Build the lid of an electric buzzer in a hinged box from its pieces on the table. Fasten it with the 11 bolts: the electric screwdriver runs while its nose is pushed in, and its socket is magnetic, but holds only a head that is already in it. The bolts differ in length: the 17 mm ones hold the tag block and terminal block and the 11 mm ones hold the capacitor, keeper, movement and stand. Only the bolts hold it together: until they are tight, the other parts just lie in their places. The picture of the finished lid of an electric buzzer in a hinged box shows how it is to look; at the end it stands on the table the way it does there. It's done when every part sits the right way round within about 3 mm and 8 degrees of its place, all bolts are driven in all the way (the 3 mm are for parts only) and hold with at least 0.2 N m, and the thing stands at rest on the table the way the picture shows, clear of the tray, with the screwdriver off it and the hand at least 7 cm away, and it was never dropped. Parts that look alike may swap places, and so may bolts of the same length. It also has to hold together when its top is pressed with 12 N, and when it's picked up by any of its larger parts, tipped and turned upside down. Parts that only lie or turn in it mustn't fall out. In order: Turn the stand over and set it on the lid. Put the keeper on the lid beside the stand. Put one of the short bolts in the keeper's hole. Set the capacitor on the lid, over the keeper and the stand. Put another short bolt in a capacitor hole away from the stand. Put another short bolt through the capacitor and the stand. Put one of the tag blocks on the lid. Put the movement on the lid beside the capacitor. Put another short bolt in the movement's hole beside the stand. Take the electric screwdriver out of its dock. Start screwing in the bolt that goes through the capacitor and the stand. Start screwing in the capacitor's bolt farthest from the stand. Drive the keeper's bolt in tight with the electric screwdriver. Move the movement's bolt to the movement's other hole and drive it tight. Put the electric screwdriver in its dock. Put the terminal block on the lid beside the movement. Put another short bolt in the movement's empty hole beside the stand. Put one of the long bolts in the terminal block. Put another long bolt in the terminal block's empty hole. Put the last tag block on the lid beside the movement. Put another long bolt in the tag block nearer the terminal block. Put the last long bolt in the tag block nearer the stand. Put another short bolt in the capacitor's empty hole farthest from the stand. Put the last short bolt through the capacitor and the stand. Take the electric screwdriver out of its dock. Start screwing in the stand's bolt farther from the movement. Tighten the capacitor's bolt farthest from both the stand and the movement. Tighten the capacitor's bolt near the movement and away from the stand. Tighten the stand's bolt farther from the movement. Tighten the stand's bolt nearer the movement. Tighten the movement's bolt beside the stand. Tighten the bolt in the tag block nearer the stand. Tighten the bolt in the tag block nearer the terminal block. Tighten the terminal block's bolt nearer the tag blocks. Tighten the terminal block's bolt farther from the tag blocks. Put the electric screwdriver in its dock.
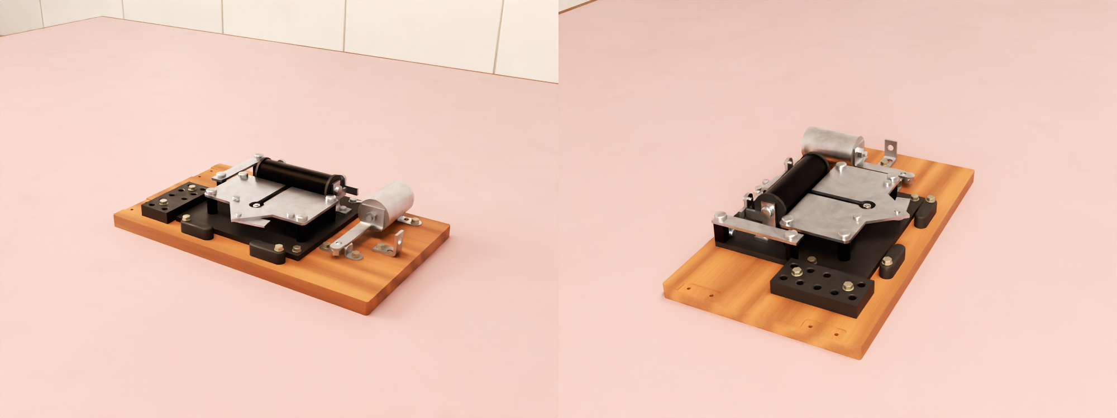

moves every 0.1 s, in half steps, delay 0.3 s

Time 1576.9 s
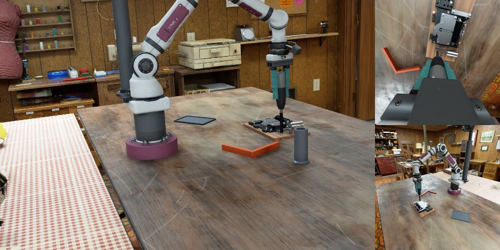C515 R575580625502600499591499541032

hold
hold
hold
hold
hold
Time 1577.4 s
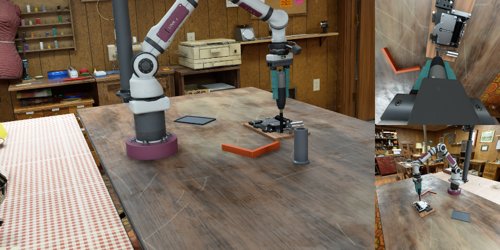C515 R575580625502600499591499541032

hold
hold
hold
hold
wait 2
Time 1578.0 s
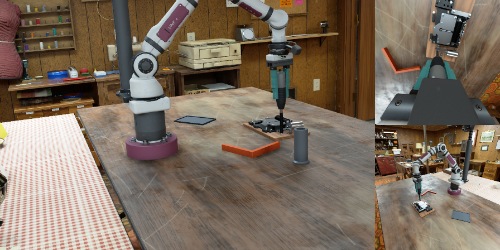C515 R575580625502600499591499541032

hold
hold
hold
hold
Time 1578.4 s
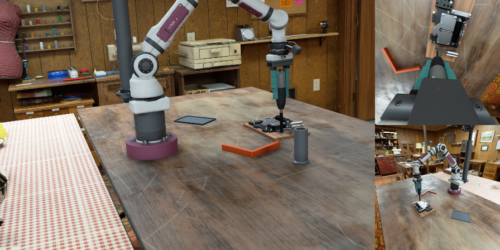C515 R575580625502600499591499541032

hold
hold
hold
hold
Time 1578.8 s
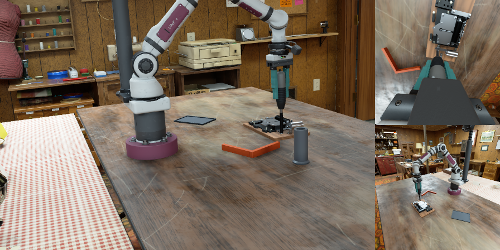C515 R575580625502600499591499541032

hold
hold
hold
hold
hold
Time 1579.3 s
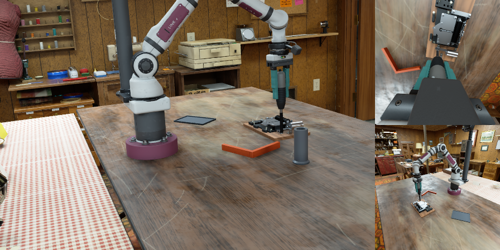C515 R575580625502600499591499541032

hold
hold
hold
hold
